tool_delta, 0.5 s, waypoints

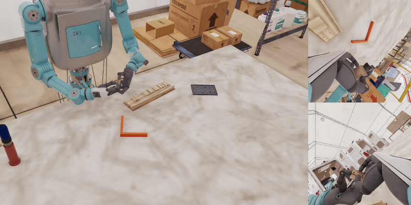R -127 889 1206, 79 -14 59, 55 -26 -80, 6, tips 18 32 106, 18 62 108, 7 43 74. L -132 888 1202, -54 -34 -77, 3 -92 39, 22, tips 17 -21 107, 17 -72 108, 7 -45 63. Base. Camera 1060, 4 64 77, 100 -6 0

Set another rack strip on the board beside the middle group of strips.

R511477368527442482501t500499500i500499500m500501499 L515493454502489517485t500495498i500505499m500500500
